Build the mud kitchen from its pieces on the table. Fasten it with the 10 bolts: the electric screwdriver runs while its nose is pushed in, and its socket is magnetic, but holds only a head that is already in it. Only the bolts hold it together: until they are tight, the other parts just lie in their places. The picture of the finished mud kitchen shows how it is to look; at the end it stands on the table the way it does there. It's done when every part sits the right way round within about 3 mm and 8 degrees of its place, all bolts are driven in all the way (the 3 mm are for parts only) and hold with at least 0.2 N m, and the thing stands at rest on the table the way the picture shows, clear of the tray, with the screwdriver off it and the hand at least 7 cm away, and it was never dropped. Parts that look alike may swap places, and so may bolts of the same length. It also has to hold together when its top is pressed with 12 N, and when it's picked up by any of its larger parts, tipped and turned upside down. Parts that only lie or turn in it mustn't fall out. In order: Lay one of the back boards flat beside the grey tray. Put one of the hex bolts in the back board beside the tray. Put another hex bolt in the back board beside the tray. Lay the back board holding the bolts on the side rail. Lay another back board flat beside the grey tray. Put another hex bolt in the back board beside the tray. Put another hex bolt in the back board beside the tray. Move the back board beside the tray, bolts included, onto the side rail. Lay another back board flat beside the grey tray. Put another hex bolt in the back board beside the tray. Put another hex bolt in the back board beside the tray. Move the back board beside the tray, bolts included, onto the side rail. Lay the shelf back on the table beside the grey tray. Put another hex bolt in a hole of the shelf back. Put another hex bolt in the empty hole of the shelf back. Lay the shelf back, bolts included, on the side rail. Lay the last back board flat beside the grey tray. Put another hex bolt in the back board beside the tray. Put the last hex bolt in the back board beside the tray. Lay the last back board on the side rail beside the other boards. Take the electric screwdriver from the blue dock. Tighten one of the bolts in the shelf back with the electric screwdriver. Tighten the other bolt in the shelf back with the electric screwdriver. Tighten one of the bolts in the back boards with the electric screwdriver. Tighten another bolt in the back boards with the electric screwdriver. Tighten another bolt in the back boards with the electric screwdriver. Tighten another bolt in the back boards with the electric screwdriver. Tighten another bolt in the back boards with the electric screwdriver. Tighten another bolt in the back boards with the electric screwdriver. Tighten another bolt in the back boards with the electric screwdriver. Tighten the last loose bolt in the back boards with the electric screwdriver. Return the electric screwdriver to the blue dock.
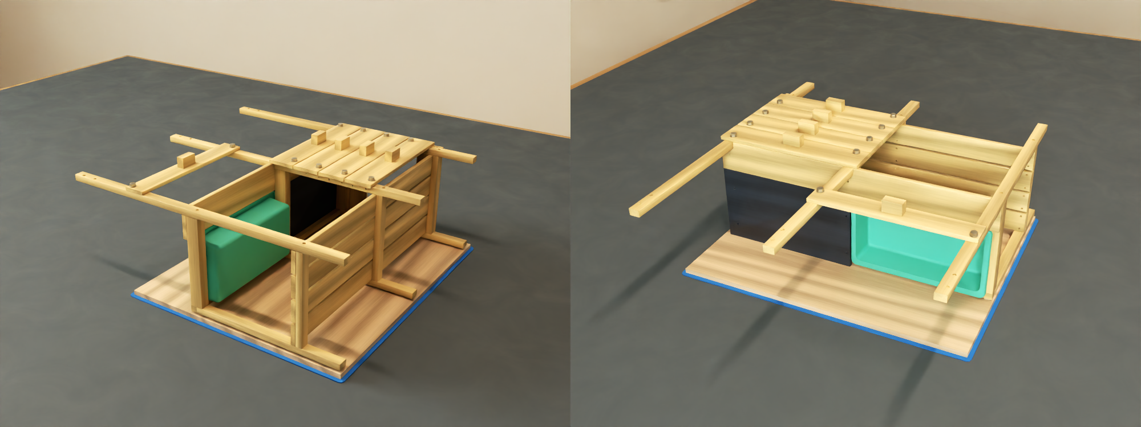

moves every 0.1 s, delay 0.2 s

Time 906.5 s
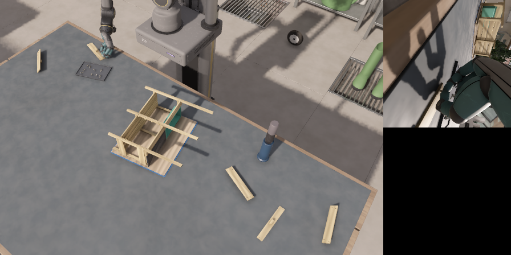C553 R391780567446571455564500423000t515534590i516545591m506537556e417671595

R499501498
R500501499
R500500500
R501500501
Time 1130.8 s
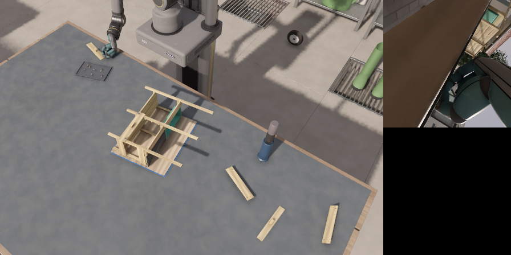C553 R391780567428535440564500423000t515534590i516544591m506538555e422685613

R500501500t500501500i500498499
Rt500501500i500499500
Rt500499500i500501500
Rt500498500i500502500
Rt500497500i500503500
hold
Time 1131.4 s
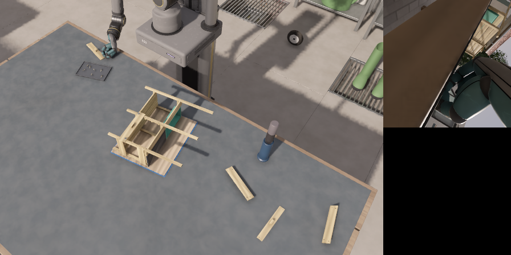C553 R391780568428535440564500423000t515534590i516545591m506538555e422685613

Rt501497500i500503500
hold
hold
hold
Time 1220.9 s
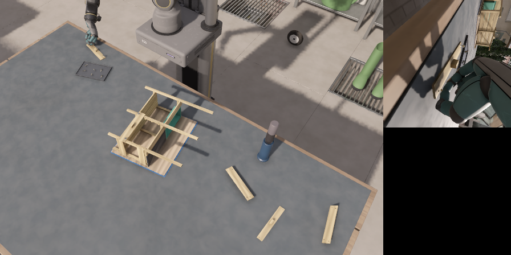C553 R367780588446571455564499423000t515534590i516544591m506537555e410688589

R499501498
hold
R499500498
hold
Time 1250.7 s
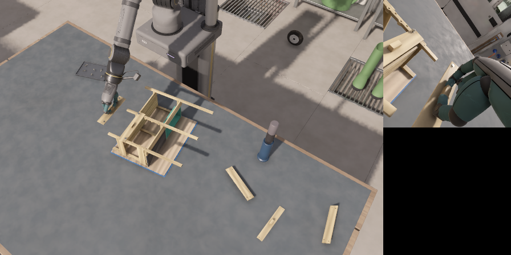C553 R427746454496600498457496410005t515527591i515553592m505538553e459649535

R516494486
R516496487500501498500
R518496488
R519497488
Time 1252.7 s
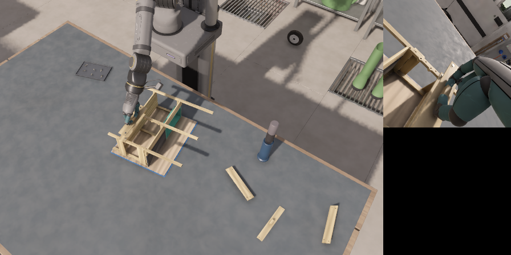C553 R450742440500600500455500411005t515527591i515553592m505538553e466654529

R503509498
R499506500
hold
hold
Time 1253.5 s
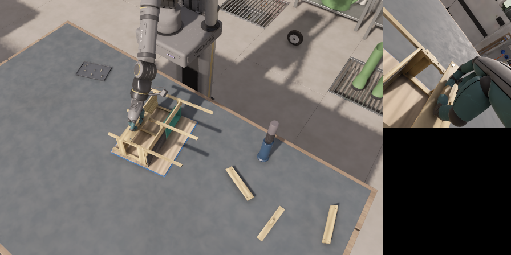C553 R454748437500600500455500411005t515527591i515553592m505538553e468657526

hold
hold
hold
hold
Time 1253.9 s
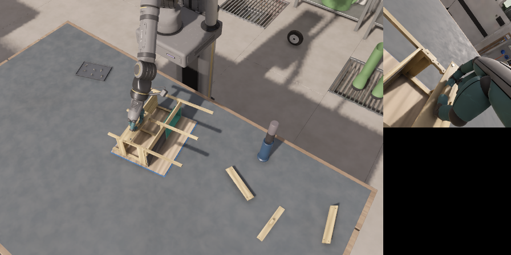C553 R454748437500600500455500411005t515527591i515553592m505538553e468657526

hold
hold
hold
hold
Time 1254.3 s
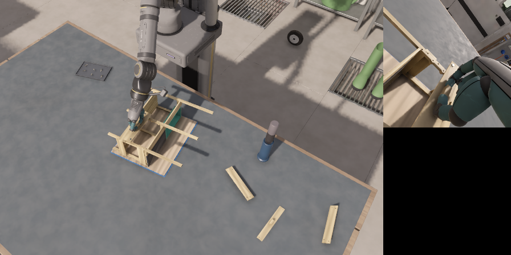C553 R454748437500600500455500411005t515527591i515553592m505538553e468657526

hold
hold
hold
Rt500506497
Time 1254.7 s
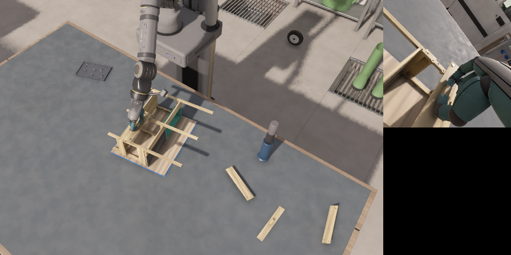C553 R454748437500600500455500411005t515527591i515553592m505538553e468657526

hold
Ri500495498
hold
hold
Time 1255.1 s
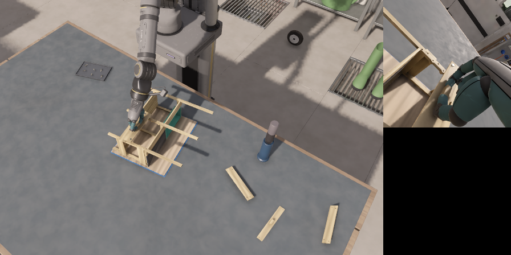C553 R454748437500600500455500411005t515527591i515553592m505538553e468657526

hold
hold
R500501500500499499500
R501503499
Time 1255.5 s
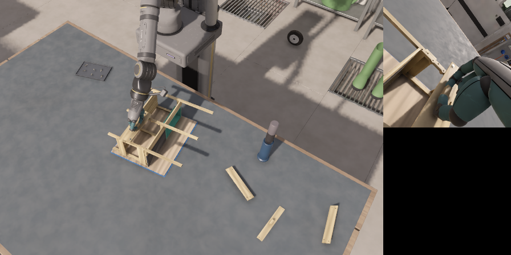C553 R454748437500600500455500411005t515528591i515553592m505538553e468657526

R501506499500498499500
R501507499
R501506500
R501503500499499500500
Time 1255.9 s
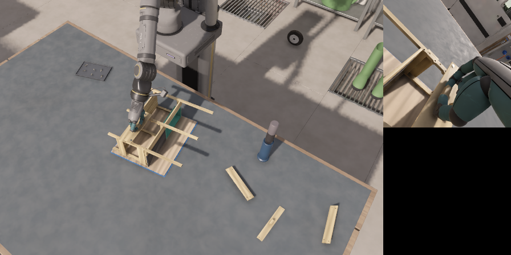C553 R454749437501600501456501410005t515528591i515553592m505538553e468658525

hold
hold
hold
hold
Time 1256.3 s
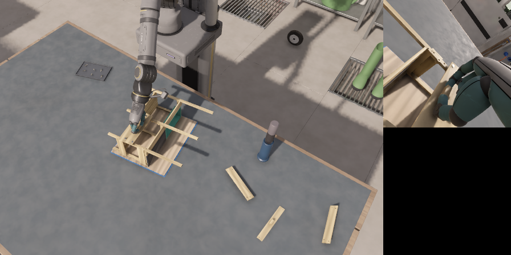C553 R455751437501600500457500410005t515528591i515553592m505538553e468659524

hold
hold
hold
hold
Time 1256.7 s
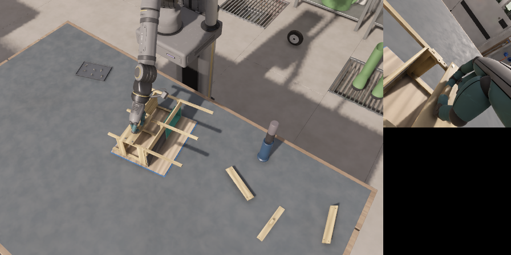C553 R455751437501600500458500409005t515528591i515553592m505538553e468659525

hold
hold
R499500501
R499501501
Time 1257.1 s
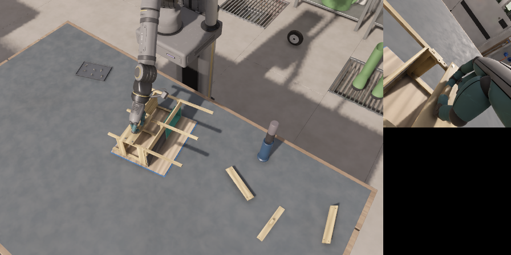C553 R455751437501600500458500409005t515528591i515553592m505538553e468659525

R499502501499499501500
R499502500
R499501500
R498501501i501494497
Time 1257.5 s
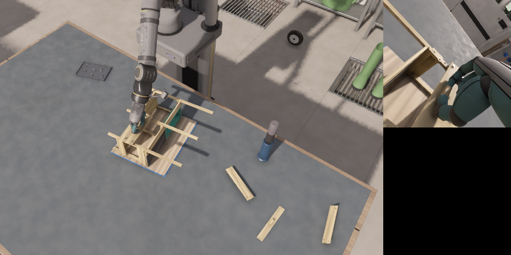C553 R455752437500600499458499409005t515528591i515553592m505538553e469659524

R499501501t500505497
R499501501
R500501501
hold
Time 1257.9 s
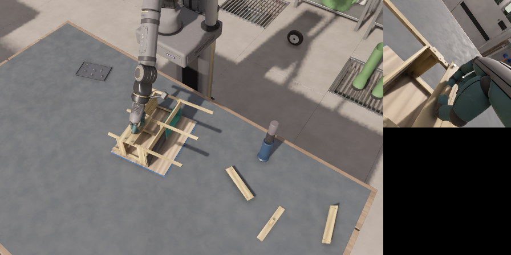C553 R455752437500600499458499409005t515527591i515553592m505538553e469659524

hold
R499499500
R498499501
hold
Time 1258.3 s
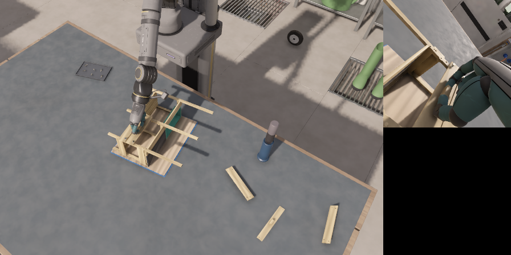C553 R455753437500600499458499409006t514527590i515553592m505538553e470659524

R498499501
Ri501495498
R498499500
R498499501
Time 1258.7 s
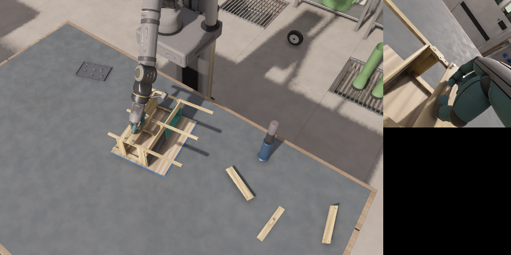C553 R454752437500600499458499409005t514527590i515553591m505538553e469659524

R497499501
hold
hold
hold
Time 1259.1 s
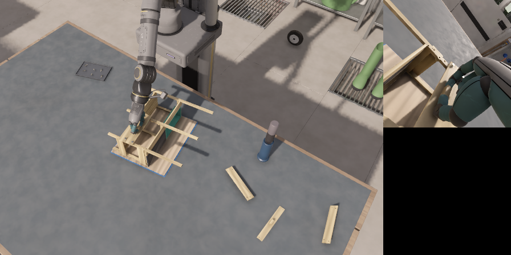C553 R454752437500600499458499409005t514527590i515553592m505538553e469659524

hold
hold
Rt501505498
hold
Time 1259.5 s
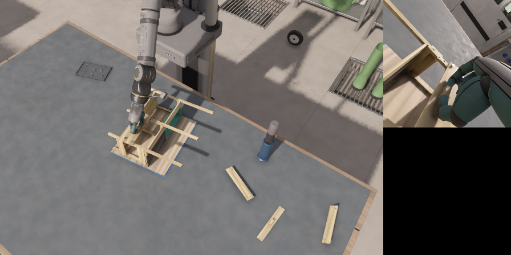C553 R454752437500600499458499409005t514528590i515553592m505538553e469659524

hold
hold
hold
hold
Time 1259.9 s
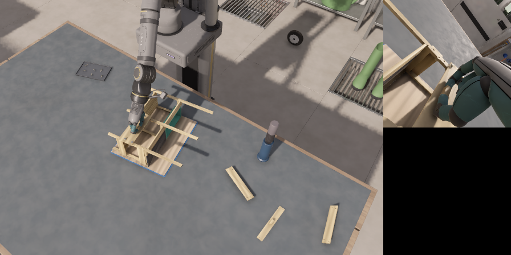C553 R454752437500600499458499409005t515528590i515552592m505538553e469659524

hold
R500500501499501501500
R500500502
R500500502498501501500
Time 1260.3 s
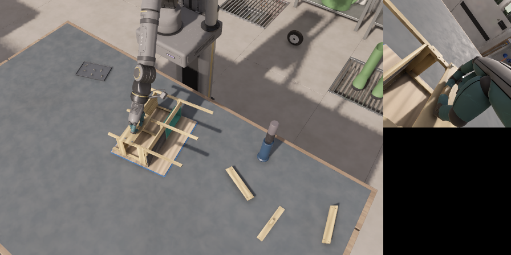C553 R454752437500600499458499409005t515528590i515552592m505538553e469659524

R499500502498501501500
R499500501498502501500
R499500501
R500501501
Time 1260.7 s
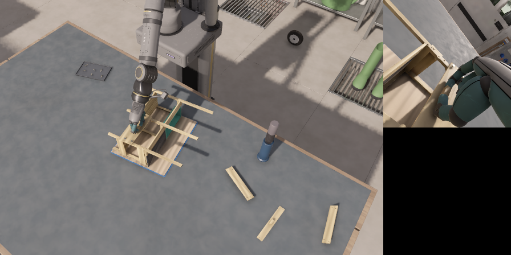C553 R454753438498600497457496410005t515528590i515552592m505538553e472659524

R500502501
R500502501
hold
R499502500i501494497
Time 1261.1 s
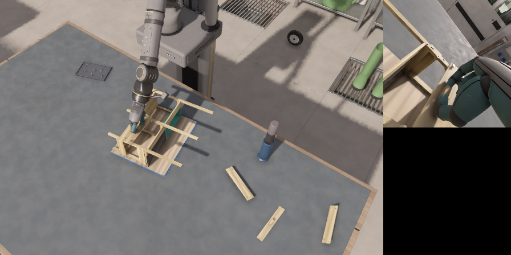C553 R454753438498600496456496410005t515528590i515552592m505538553e474659524

hold
R499501499
R499501499i501495498
R498501498
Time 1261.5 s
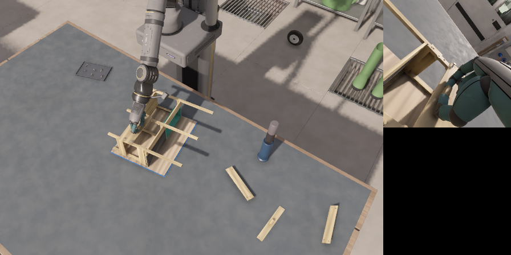C553 R454753438498600496456495410005t515528590i515552591m505538553e474659524

hold
hold
Rt500506498
R499500501
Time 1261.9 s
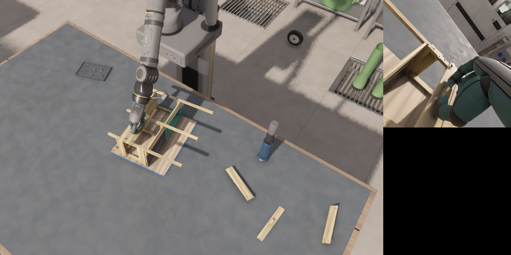C553 R454753437498600496456496410003t515528590i516550591m505538553e474659524

hold
hold
hold
hold
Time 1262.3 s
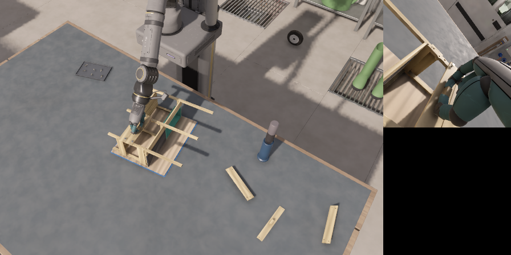C553 R454754437498600496456495410003t515529590i515551591m505538553e474659524

hold
hold
hold
hold
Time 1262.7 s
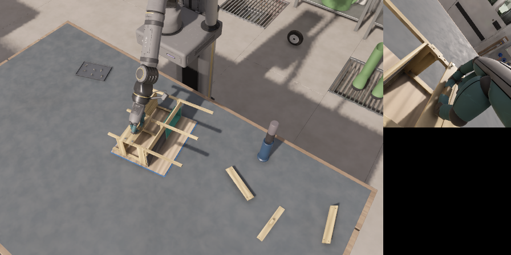C553 R454754437498600496456495410003t515529590i515551591m505538553e474659524

hold
hold
hold
hold
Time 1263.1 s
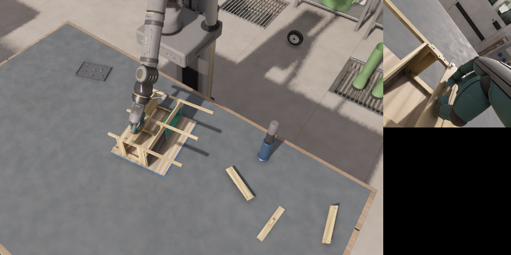C553 R454754437498600496456495410003t515529590i516551591m505538553e474659524

Rt501504499
Rt500502499i500499499
Rt500499500i500501500
hold
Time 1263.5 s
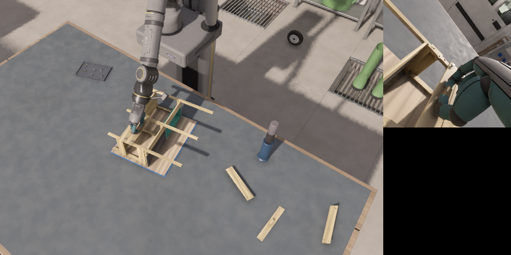C553 R454754437498600496456495410003t515529590i516551591m505538553e474659524

Rt500498500i500502500
Rt500497500i500503500
Rt500497500
hold
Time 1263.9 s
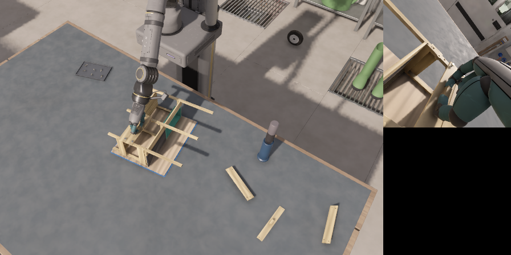C553 R454754437498600496456496410005t515527590i515552591m505538553e474659524

Rt500498500i500502500m500499504
R500499501t500496500i499503500m500500505
R500498501t500498500m500500506
Rt500496501i499504501m500500505
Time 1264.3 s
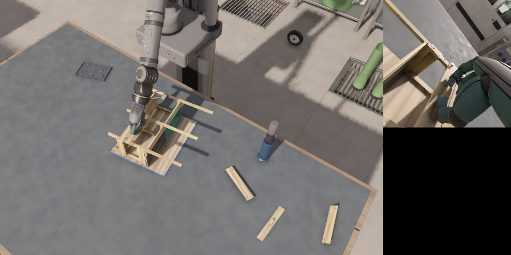C553 R454754437498600496456496410009t515524590i515555591m505537555e474659524

R499498500m500499504
R499497500t499497500m500499503
R499495500m500500502
R499491501
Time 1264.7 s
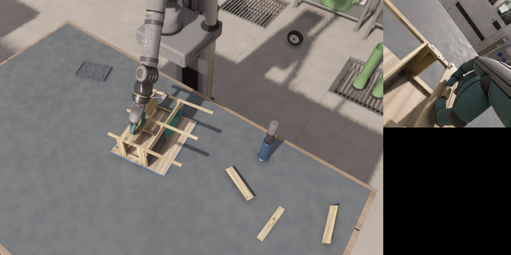C553 R454753437498600496456496410015t514521591i514559592m505537560e474659524

R500487501
R501482504
R501477508
R502472515
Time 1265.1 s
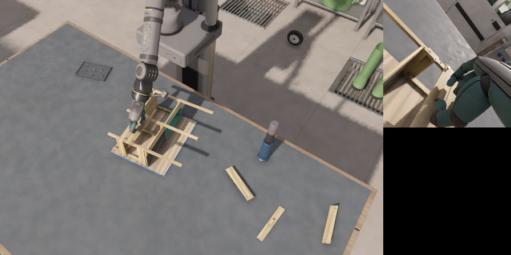C553 R454750437498600496456495410016t514519590i514559592m505537562e473658525

R503469520
R503472520
R503478516
R502486509
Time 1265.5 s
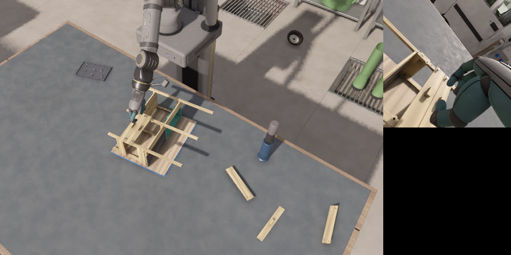C553 R455740443498600496456495410016t514519590i514559592m505537562e472651532

hold
hold
hold
R499500501
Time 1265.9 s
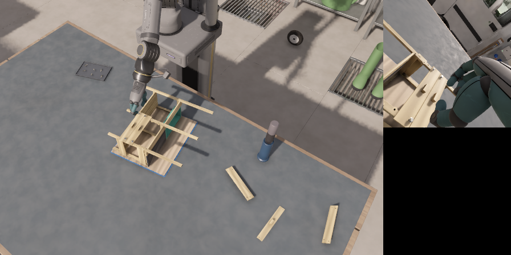C553 R456735446498600496456495410016t514519590i514559592m505537562e472647537

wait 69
B500503500
B501509500
B501518500
B501526500
